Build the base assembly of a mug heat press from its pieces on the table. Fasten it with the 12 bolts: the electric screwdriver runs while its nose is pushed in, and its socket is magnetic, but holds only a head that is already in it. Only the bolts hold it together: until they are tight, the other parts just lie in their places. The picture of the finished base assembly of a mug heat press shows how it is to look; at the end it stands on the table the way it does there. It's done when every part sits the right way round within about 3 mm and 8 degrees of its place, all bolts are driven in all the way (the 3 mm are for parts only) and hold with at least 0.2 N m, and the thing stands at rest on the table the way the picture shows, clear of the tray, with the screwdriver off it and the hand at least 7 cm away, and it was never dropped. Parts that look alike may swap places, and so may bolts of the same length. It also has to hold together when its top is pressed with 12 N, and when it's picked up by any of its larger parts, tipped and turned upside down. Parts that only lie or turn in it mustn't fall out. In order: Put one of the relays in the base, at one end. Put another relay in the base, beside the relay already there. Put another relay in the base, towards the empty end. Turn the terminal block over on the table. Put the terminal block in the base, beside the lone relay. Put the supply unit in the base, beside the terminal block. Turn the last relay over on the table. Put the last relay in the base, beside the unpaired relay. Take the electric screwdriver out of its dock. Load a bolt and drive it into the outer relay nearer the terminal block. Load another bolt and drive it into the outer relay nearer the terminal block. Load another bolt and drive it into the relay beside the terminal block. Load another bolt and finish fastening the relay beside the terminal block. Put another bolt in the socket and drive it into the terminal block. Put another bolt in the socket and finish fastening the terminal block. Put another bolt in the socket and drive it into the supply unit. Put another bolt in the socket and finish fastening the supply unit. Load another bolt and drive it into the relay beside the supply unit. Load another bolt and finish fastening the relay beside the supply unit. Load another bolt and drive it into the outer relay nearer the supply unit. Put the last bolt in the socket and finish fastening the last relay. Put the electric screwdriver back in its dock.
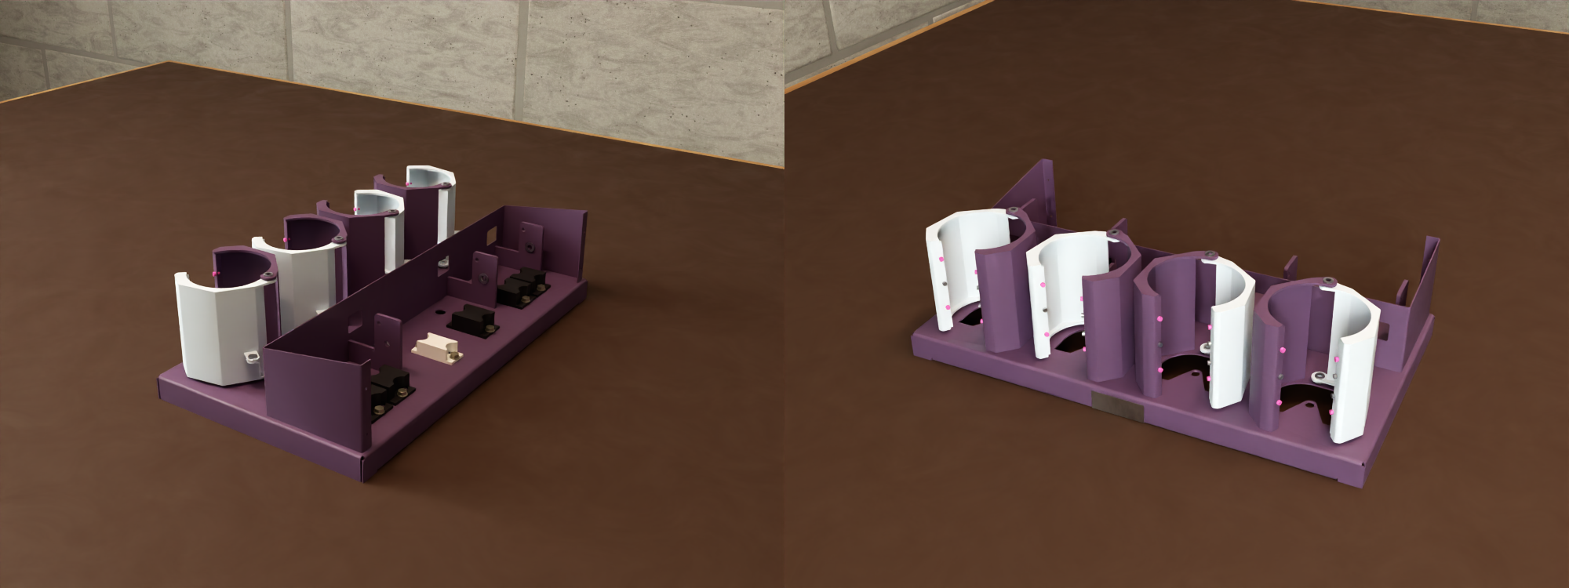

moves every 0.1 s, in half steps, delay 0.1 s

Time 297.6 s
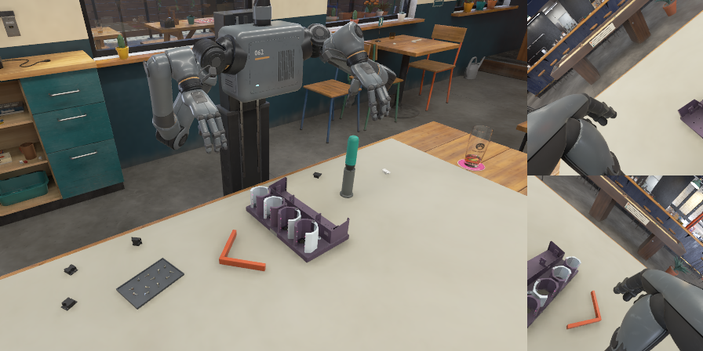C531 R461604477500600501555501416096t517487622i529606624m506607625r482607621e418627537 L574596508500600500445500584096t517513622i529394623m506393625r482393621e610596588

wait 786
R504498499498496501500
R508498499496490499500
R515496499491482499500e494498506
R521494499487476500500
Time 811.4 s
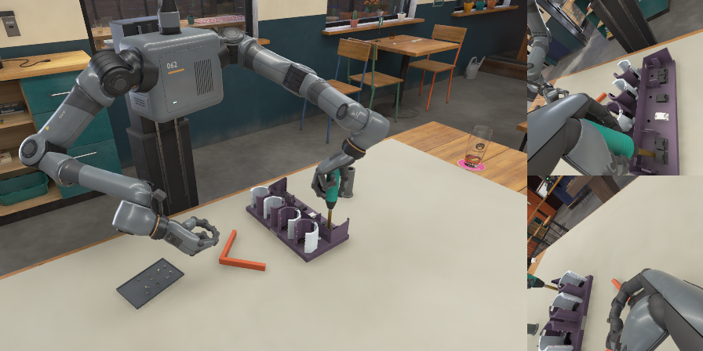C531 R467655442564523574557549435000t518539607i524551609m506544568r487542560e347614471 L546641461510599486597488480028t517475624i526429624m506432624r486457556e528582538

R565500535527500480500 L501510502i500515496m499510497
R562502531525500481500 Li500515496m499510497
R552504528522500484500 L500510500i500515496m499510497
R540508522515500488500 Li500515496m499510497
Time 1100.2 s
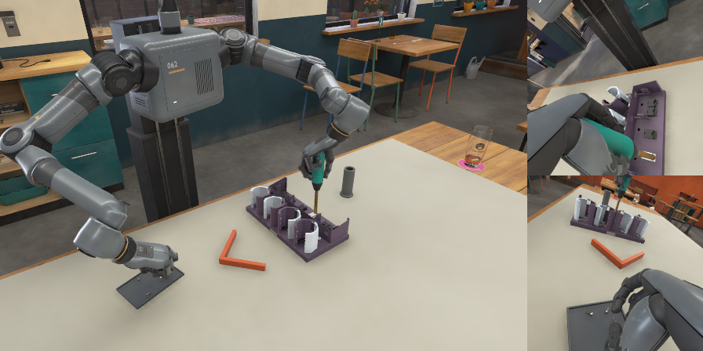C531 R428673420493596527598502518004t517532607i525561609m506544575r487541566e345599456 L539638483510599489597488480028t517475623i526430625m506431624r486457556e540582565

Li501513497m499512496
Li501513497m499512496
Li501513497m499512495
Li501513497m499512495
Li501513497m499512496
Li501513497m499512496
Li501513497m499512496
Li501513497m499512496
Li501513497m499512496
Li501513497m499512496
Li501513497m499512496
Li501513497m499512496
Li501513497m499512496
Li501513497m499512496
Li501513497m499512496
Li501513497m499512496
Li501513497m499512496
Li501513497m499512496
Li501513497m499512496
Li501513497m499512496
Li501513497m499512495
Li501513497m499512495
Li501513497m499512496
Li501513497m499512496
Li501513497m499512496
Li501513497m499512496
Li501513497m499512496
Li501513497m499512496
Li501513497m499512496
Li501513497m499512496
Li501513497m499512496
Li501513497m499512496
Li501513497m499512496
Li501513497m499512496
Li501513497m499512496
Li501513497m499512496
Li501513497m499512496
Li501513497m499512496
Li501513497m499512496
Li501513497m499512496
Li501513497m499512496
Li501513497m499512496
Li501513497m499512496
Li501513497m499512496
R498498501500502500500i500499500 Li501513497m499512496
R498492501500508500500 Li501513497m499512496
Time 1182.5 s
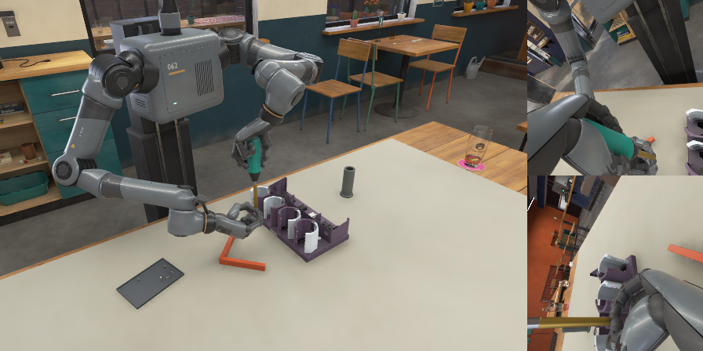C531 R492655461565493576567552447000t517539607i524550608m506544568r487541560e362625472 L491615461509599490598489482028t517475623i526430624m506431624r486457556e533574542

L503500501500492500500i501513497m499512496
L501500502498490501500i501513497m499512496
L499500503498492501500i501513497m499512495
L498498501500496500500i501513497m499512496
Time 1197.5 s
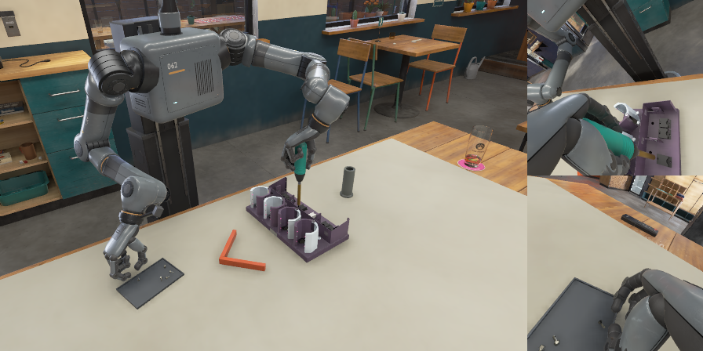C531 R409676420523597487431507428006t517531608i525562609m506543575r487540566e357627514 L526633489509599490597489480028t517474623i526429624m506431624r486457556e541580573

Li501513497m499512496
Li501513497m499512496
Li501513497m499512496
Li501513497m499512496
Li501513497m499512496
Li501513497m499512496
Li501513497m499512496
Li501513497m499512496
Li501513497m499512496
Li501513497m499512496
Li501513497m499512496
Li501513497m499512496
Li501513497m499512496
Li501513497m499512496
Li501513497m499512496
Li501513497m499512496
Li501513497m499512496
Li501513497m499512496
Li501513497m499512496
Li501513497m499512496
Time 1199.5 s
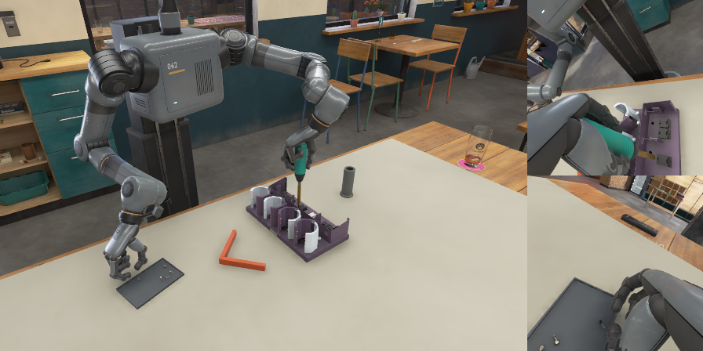C531 R409676420523597487431507428006t517531608i525562609m506543575r487540566e357627514 L526633489509599490597489480028t517474623i526429624m506431624r486457556e541580573

Li501513497m499512496
Li501513497m499512496
Li501513497m499512496
Li501513497m499512496
Li501513497m499512496
Li501513497m499512496
Li501513497m499512496
Li501513497m499512496
Li501513497m499512496
Li501513497m499512496
Li501513497m499512496
Li501513497m499512496
Li501513497m499512496
Li501513497m499512496
Li501513497m499512496
Li501513497m499512496
Li501513497m499512496
Li501513497m499512496
Li501513497m499512496
Li501513497m499512496
Li501513497m499512496
Li501513497m499512496
Li501513497m499512496
Li501513497m499512496
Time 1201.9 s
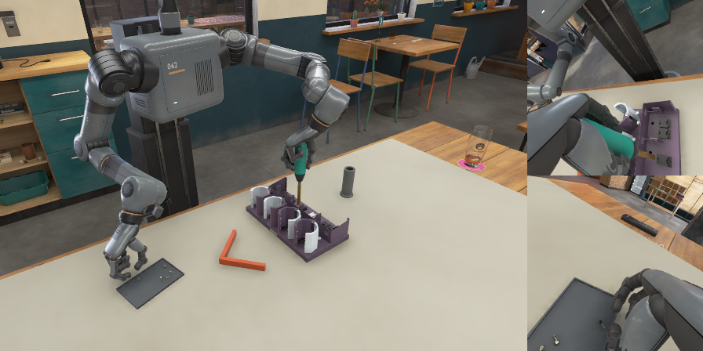C531 R409676420523597487431507428006t517531608i525562609m506543575r487540566e357627514 L526633489509599490597489480028t517474623i526429624m506431624r486457556e541580573

Li501513497m499512496
Li501513497m499512496
Li501513497m499512496
Li501513497m499512496
Li501513497m499512496
Li501513497m499512496
Li501513497m499512496
Li501513497m499512496
Li501513497m499512496
Li501513497m499512496
Li501513497m499512496
Li501513497m499512496
Li501513497m499512496
Li501513497m499512496
Li501513497m499512496
Li501513497m499512496
Li501513497m499512496
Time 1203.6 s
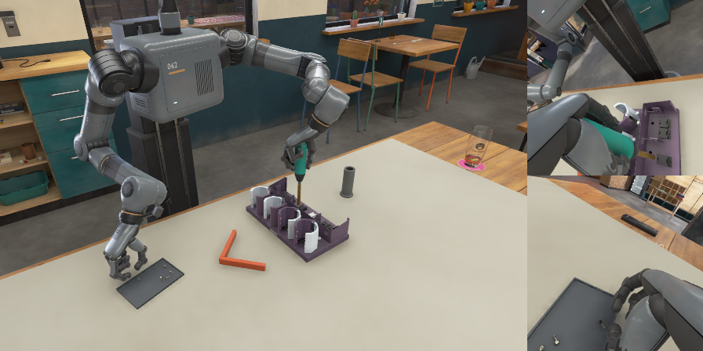C531 R409676420523597487431507428006t517531608i525562609m506543575r487540566e357627514 L526633489509599490597489480028t517474623i526429624m506431624r486457556e541580573

Lt501474492i501513497m499512496
Li501513497m499512496
Lt502474491i501513497m499512495
Li501513497m499512495
Li501513497m499512495
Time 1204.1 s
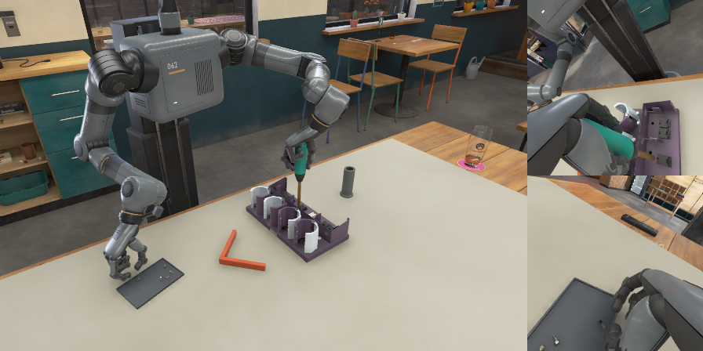C531 R409676420523597487431507428006t517531608i525562609m506543575r487540566e357627514 L526633489509599490597489480028t516475623i526430624m506431624r486457556e541580573

Li501513497m499512496
Li501513497m499512496
Li501513497m499512496
Li501513497m499512495
Li501513497m499512495
Li501513497m499512496
Lt503474491i501513497m499512496
Li501513497m499512496
Li501513497m499512496
Li501513497m499512496
Li501513497m499512496
Li501513497m499512496
Li501513497m499512496
Li501513497m499512496
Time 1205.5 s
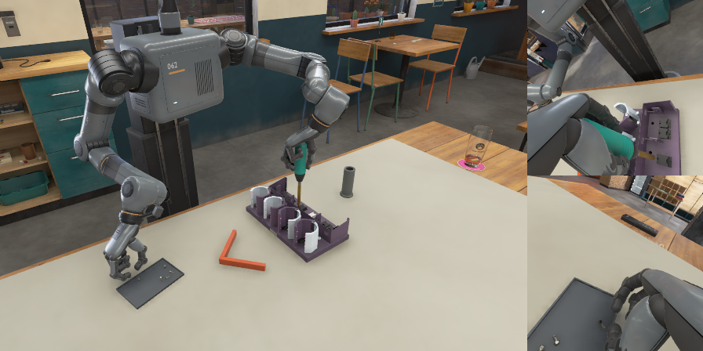C531 R409676420523597487431507428006t517531608i525562609m506543575r487540566e357627514 L526633489509599490597489480028t516474623i526430625m506430624r486457556e541580573

Li501513497m499512496
Li501513497m499512496
Li501513497m499512496
Lt504474492i501513497m499512496
Li501513497m499512496
Lt504474491i501513496m499512495
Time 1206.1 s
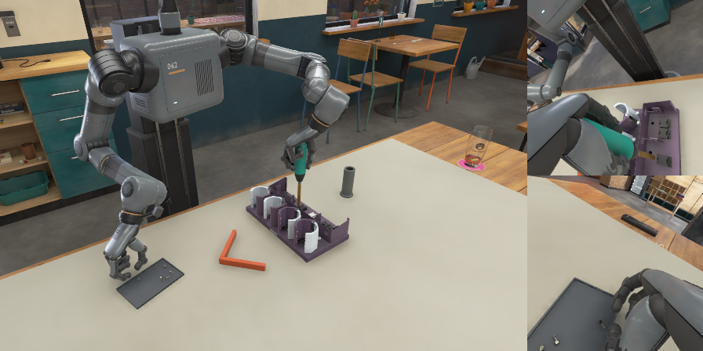C531 R409676420523597487431507428006t517531608i525562609m506543575r487540566e357627514 L526633489509599490597489480028t517475623i526430625m506431624r486457556e541580573

Lt503474491i501513497m499512496
Li501513497m499512496
Li501513497m499512496
Li501513497m499512496
Li501513497m499512496
Li501513497m499512496
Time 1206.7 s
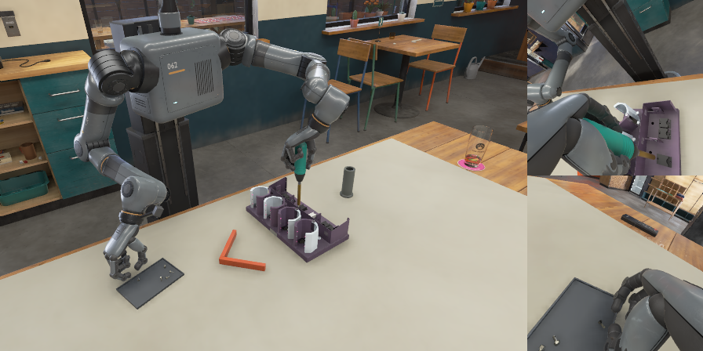C531 R409676420523597487431507428006t517531608i525562609m506543575r487540566e357627514 L526633489509599490597489480028t517474623i526429624m506431624r486457556e541580573

Li501513497m499512496
Li501513497m499512496
Li501513497m499512496
Li501513497m499512496
Li501513497m499512496
Li501513497m499512496
Li501513497m499512496
Li501513497m499512496
Li501513497m499512496
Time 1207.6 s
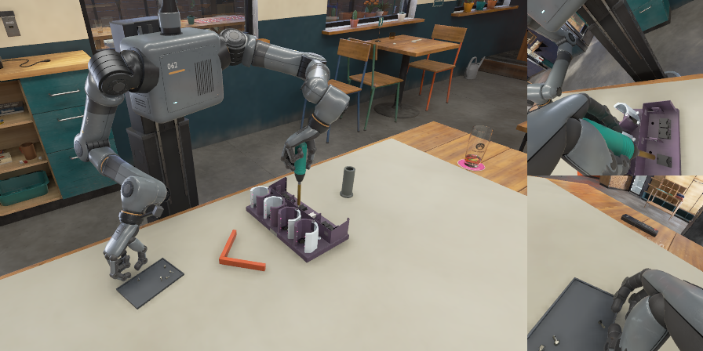C531 R409676420523597487431507428006t517531608i525562609m506543575r487540566e357627514 L526633489509599490597489480028t517474623i526429624m506431624r486457556e541580573

Li501513497m499512496
Li501513497m499512496
Li501513497m499512496
Li501513497m499512496
Li501513497m499512496
Li501513497m499512496
Li501513497m499512496
Li501513497m499512496
Li501513497m499512496
Li501513497m499512496
Li501513497m499512496
Li501513497m499512496
Li501513497m499512496
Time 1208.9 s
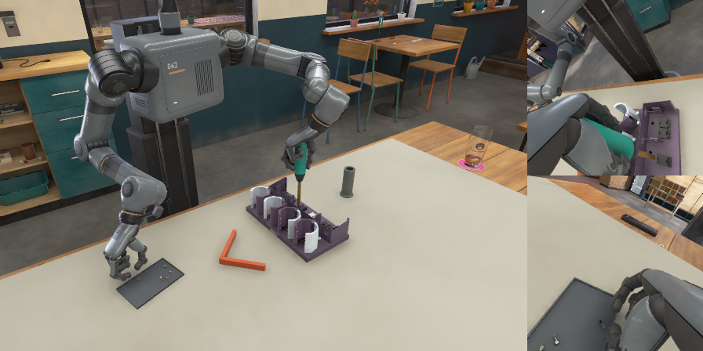C531 R409676420523597487431507428006t517531608i525562609m506543575r487540566e357627514 L526633489509599490597489480028t517474623i526429624m506431624r486457556e541580573

Li501513497m499512496
Li501513497m499512496
Li501513497m499512496
Li501513497m499512496
R502504499 L500500500i501513497m499512496
R506508498 L501504502t502474492i501513497m499512496
R509516495 L501508502i501513497m499512496
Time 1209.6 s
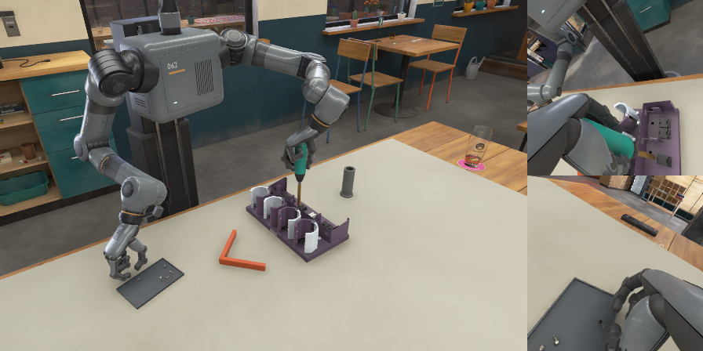C531 R410676420523597487431507428006t517531608i525562609m506543575r487540566e357627513 L526633489509599489597489480028t517474623i526429624m506431624r486457556e541580573

R509522495 L500510500t502474491i501513497m499512495
R507520495 L498512501i501513497m499512495
R504516499 L498510501i501513497m499512495
R500510500 L498506501i501513497m499512496
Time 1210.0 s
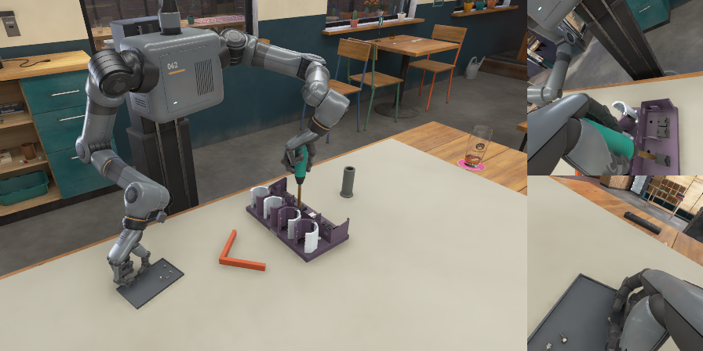C531 R411680419523597487431507428006t517531608i525562609m506543575r487540566e359628512 L526636489509599489597489480028t517474623i526429624m506431624r486457556e541582573

R499506503e494498496 L498502501i501513497m499512496
L500500500i501513497m499512496
Rt500502500i500499500 L501500497i501513497m499512496
Rt500506500i500495500 L501500502i501513497m499512496
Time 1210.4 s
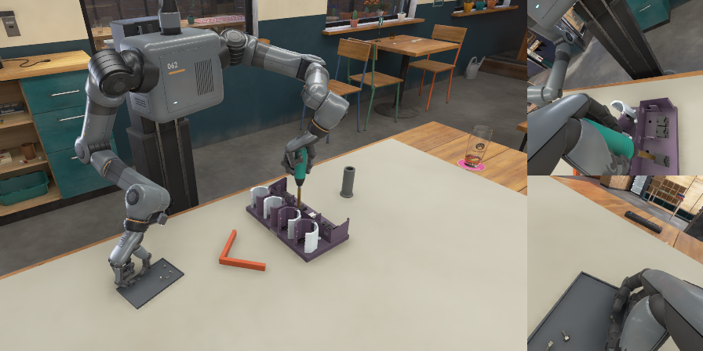C531 R412681419523596487431507428005t518531607i525562609m506543575r487540566e359628512 L526637489509599489597489480028t517474623i526429624m506431624r486457556e541582573

R498504501 L500498506i501513497m499512496
Rt500504500i500495500 L499496503i501513497m499512496
Ri500496500 L495496498i501513497m499512495
Rt500501500i500496500 L498498494i501513497m499512495
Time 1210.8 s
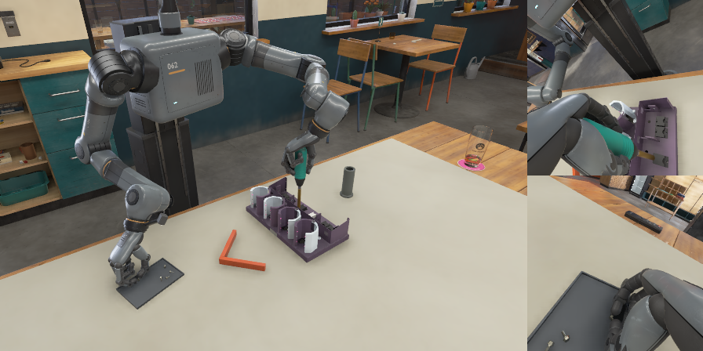C531 R412682419523596487431507428000t518536607i525557609m506543575r487540566e359628512 L526638489509599489597489480028t517474623i526430624m506431624r486457556e541582573

Rt500502501i500496501 L502498495i501513497m499512495
Rt499502501i499496501 L504498501i501513497m499512496
Rt499503501 L500498506i501513497m499512496
Rt500503500i500498500 L495498504i501513497m499512496
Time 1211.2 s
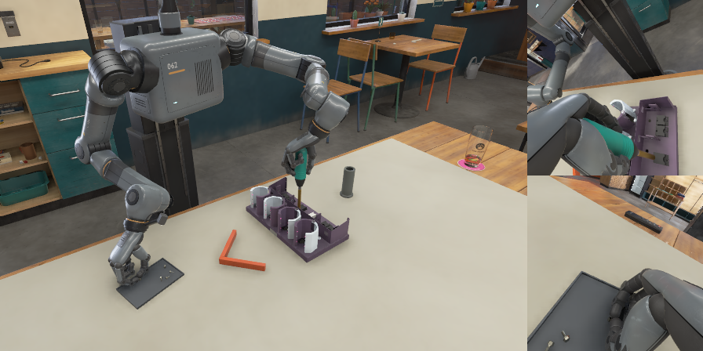C531 R412681419523596487431507428000t518538607i524553609m506543575r487540566e359628512 L526638489509599490597489480028t517474623i526429624m506431624r486457556e541582573

Rt500499500 L494498496i501513497m499512496
Rt500501499i500497498m500500498r500500499 L498498494i501513497m499512496
Rm500500497r500500497 L503496497i501513497m499512496
Rt500502499 L503496501i501513497m499512496
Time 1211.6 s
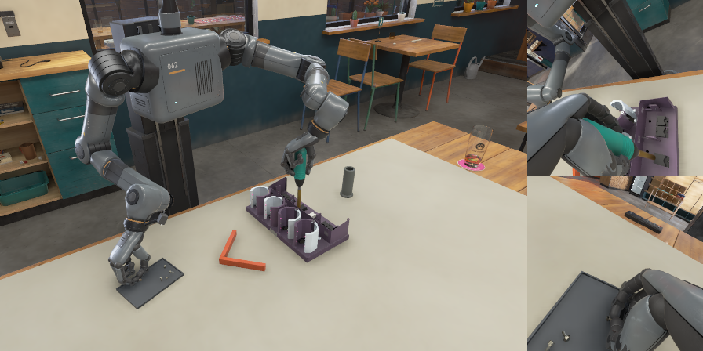C531 R412681419523596487431507428000t518539607i524551609m506544575r487540566e359628512 L526638489509599490597489480028t517474623i526430624m506431624r486457556e541583573

Rm500500497r500500497 L499498504i501513497m499512496
Rm500500497r500500497 L497500503i501513497m499512496
R498500501m500500497 L497500499i501513497m499512496
R500498500m500500497r500501498 L499500498i501513497m499512496
